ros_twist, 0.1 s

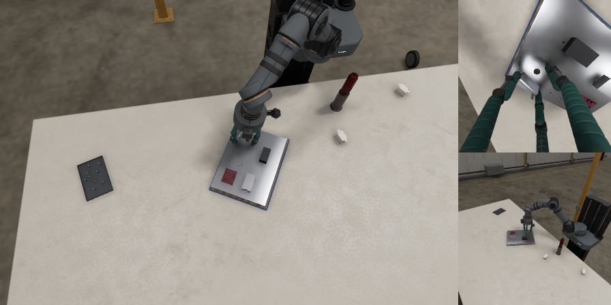R 466 -349 41, -6 -7 -100, 71 70 -9, 65. Base. Camera 934 -455 1002, -40 4 -92, 14 99 -2

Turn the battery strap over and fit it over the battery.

twist: {linear: {x: 0.000, y: 0.000, z: 0.000}, angular: {x: 0.00, y: 0.00, z: 0.00}}
gripper: {position: 0.057}
cmd_vel: {linear: {x: 0.000, y: 0.000}, angular: {z: 0.00}}
